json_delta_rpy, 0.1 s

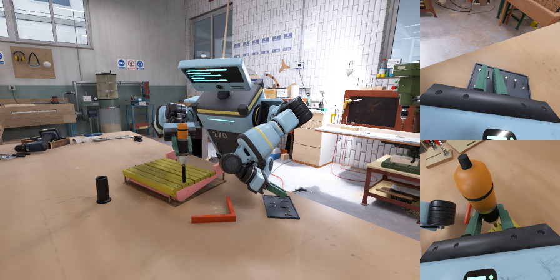R 671 180 941, 51 66 -56, 79 -61 0, 35. L 482 460 795, -48 72 -50, 84 55 0, 13. Base. Camera 1240 719 1153, -78 -59 -22, -60 80 0

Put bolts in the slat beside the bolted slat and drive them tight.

{"right": {"position": {"x": -0.4, "y": -0.7, "z": -1.3}, "grip": 0.00}}
